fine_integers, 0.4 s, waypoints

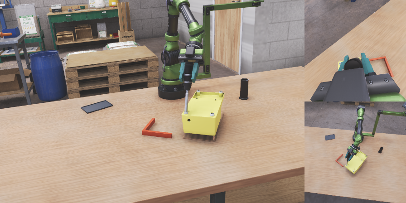R 479 -70 249, 62 -42 -66, -56 -83 0, 37. Camera 1510 -410 604, -91 17 -38, 21 97 -7
47863,-6962,24904,25429,-7813,11561,3695

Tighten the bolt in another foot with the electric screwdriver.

46276,-5793,24304,24652,-7572,12794,27
